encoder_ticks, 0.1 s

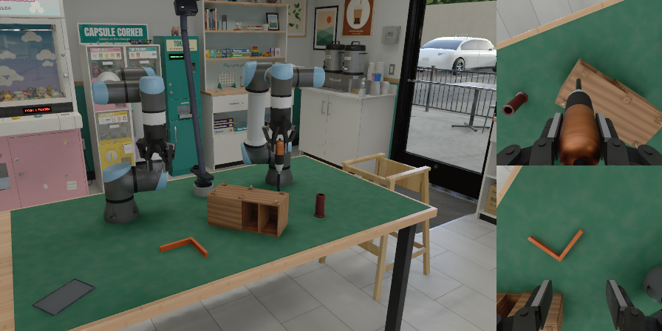R joints -11 -19 108 89 90 39, 430 -356 330, 0 0 -100, -76 -64 0, 55. L joints 23 11 75 86 90 3, 537 76 363, 0 0 -100, -33 -94 0, 34. Camera 1676 -737 758, -81 48 -32, 51 86 0
1923,1828,3281,3061,3072,2491,55,2307,2175,2906,3030,3075,2086,34

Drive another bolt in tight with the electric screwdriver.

1922,1828,3281,3060,3071,2489,55,2315,2200,2893,3045,3072,2091,0
